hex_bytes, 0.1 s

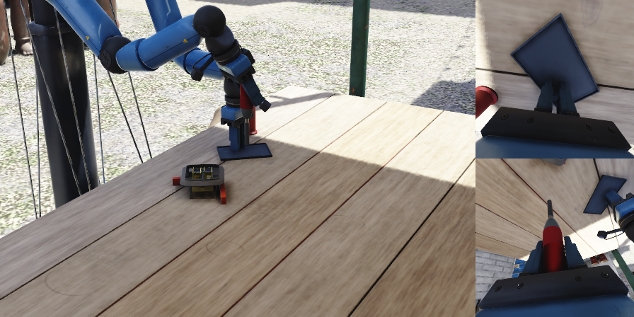R 26 502 1555, 43 87 22, -45 0 89, 38. L -16 723 1791, -1 100 1, -58 0 -82, 14. Base. Camera 740, -1 39 92, 100 2 0

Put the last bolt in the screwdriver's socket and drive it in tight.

800800800800800800B3A800800800800800800D9D800800800
